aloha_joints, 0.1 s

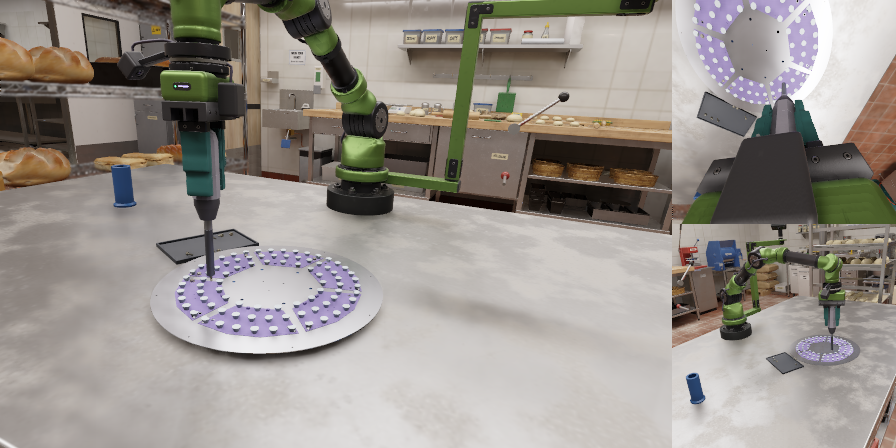R joints 11 48 22 54 -44 95 -131, 558 -5 157, 1 2 -100, 95 32 2, 30. Camera 933 319 263, -88 -36 -30, -39 92 5
[0.194, 0.846, 0.380, 0.941, -0.765, 1.654, -2.285, 0.32]

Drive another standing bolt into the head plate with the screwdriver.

[0.096, 0.979, 0.362, 0.679, -0.861, 1.778, -2.505, 0.00]
